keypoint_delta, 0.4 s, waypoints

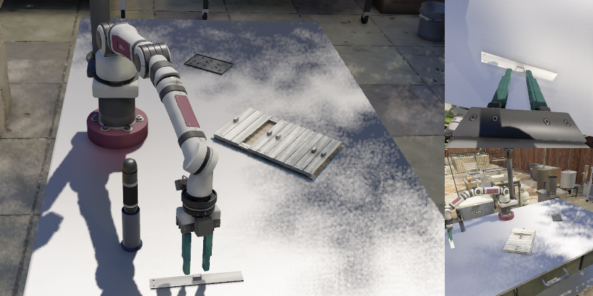R 5 885 873, 1 99 -16, 93 5 36, 30. Camera 925, 4 56 83, 100 -7 0

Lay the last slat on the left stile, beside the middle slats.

R502516498499501512504497493
